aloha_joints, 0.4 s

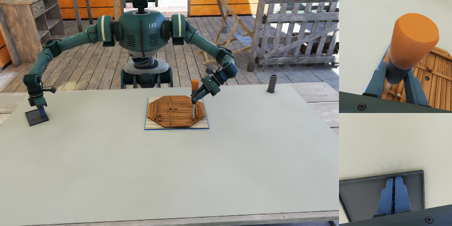R joints 37 74 -46 79 -101 80 54, 414 -543 15, 0 0 -100, 80 59 0, 2. L joints 45 53 -33 82 -69 80 -66, 519 258 154, 14 -79 -60, -98 -17 1, 29. Torso joints 333. Base. Camera 1610 95 793, -83 3 -55, 5 100 -1
[0.787, 0.925, -0.583, 1.426, -1.212, 1.401, -1.148, 0.26, 0.645, 1.300, -0.801, 1.377, -1.759, 1.392, 0.938, 0.02, 0.333, 0.000, 0.000, 0.000]

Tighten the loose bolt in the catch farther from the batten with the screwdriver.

[0.780, 0.924, -0.588, 1.429, -1.223, 1.391, -1.155, 0.00, 0.646, 1.299, -0.801, 1.375, -1.760, 1.394, 0.938, 0.00, 0.333, 0.000, 0.000, 0.000]
